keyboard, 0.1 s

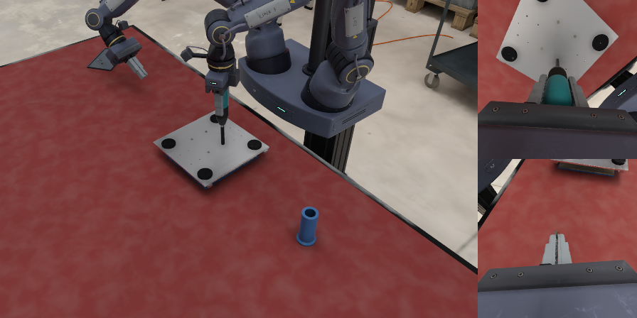R -316 793 1300, 62 65 -44, -53 -7 -84, 2. L -42 698 985, 0 100 0, 29 0 96, 35. Base. Camera 872, 0 67 74, 100 0 0

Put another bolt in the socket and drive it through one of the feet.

R> d10 r1 s16 k1 l2 x2 L> x34
